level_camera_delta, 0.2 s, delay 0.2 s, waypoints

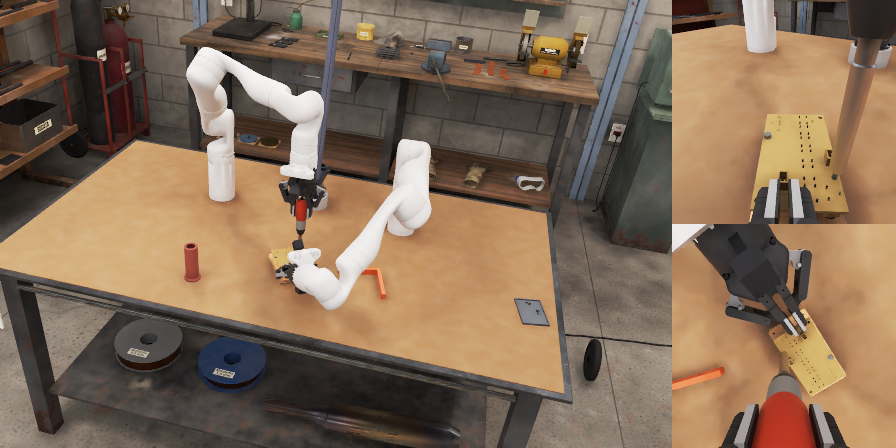R -31 897 1536, 1 100 1, -97 1 23, 34. L -53 1067 1486, -33 42 85, 93 0 36, 6. Camera 1125, 4 52 85, 100 -8 0

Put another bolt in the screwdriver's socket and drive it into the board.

R500500502500500501466 L500505501499500499502
